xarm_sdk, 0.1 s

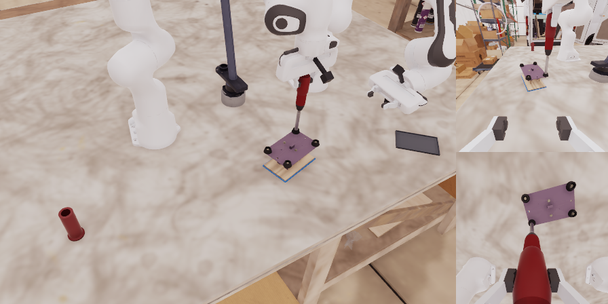R 350 53 1040, 1 0 -100, 0 -100 0, 37. L 436 321 930, -8 -98 -18, -100 8 0, 60. Camera 1107 -635 1705, -63 34 -70, 48 88 0
right.set_servo_cartesian([349.6, 53.1, 1040.2, 179.9, -0.3, -0.1])
right.set_gripper_position(394)
left.set_servo_cartesian([436.3, 321.1, 930.2, -179.4, -79.7, -95.0])
left.set_gripper_position(641)

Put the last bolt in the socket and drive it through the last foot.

right.set_servo_cartesian([349.4, 52.9, 1035.4, 179.9, -0.3, -0.1])
right.set_gripper_position(289)
left.set_servo_cartesian([436.2, 321.1, 930.2, -179.6, -79.8, -94.8])
